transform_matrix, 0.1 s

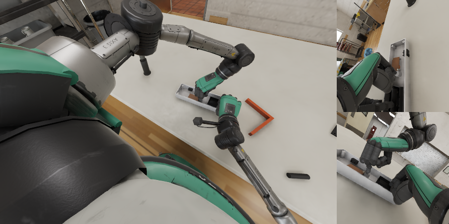R 468 44 37, 52 22 -82, 81 17 56, 0, tips 21 44 80, 17 51 126, 6 43 74, -10 40 66, -22 38 60. L 466 131 37, -10 -9 -99, 61 -80 2, 0, tips 21 -44 80, 17 -50 125, 6 -44 74, -10 -40 66, -22 -39 59. Base. Head 35 54. Camera 121 42 493, 35 34 -87, 57 -82 -9
right matrix: -0.257 0.813 0.523 0.468 0.962 0.166 0.216 0.044 0.089 0.559 -0.824 0.037; gripper: 0.000; thumb: 0.021 0.044 0.080; index: 0.017 0.051 0.126; middle: 0.006 0.043 0.074; ring: -0.010 0.040 0.066; little: -0.022 0.038 0.060
left matrix: 0.790 0.605 -0.096 0.466 0.598 -0.796 -0.095 0.131 -0.134 0.018 -0.991 0.037; gripper: 0.000; thumb: 0.021 -0.044 0.080; index: 0.017 -0.050 0.125; middle: 0.006 -0.044 0.074; ring: -0.010 -0.040 0.066; little: -0.022 -0.039 0.059
base: 0.000 0.000 0.000
head: 0.617 0.943

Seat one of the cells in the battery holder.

right matrix: -0.257 0.814 0.522 0.469 0.963 0.166 0.214 0.044 0.087 0.557 -0.826 0.035; thumb: 0.021 0.045 0.081; index: 0.014 0.050 0.124; middle: 0.006 0.043 0.075; little: -0.022 0.038 0.059
left matrix: 0.789 0.606 -0.102 0.465 0.599 -0.795 -0.096 0.132 -0.139 0.014 -0.990 0.031; index: 0.015 -0.063 0.127; middle: 0.006 -0.043 0.074; ring: -0.010 -0.040 0.065
head: 0.615 0.943
